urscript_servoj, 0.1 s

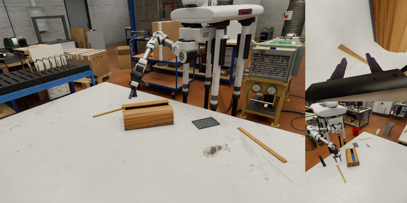R joints 95 106 -112 134 -116 45 -95, 617 -196 98, 44 -3 -90, 52 83 23, 58. Torso joints 653. Base. Camera 1156 1006 661, -47 -77 -42, -84 54 -5
servoj([1.6660, 1.8583, -1.9479, 2.3409, -2.0297, 0.7878, -1.6557])
rq_move(121)
set_torso([0.653])
set_base([0.000, 0.000, 0.0000])

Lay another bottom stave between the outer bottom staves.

servoj([1.6703, 1.8637, -2.0424, 2.3058, -2.1431, 0.6780, -1.8772])
